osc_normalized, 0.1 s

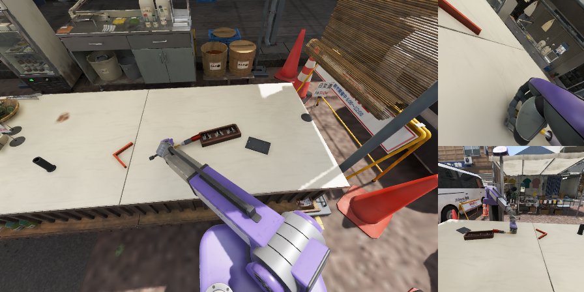R 669 431 756, 14 -7 -99, 95 30 11, 0, tips 18 42 103, 20 54 102, 7 33 75, -8 30 67, -17 31 60. Base. Head -5 54. Camera 29 166 1653, 59 -5 -81, -9 -100 0

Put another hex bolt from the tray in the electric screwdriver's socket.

[-0.002, -0.003, -0.001, -0.039, 0.044, -0.023, 0.99, 0.000, 0.000, 0.000, 0.000, 0.000, 0.000, 0.000, 0.000, 0.000, 0.000, 0.000, 0.000, 0.000, 0.000, 0.000, 0.000, 0.000, 0.000, 0.000, 0.000]
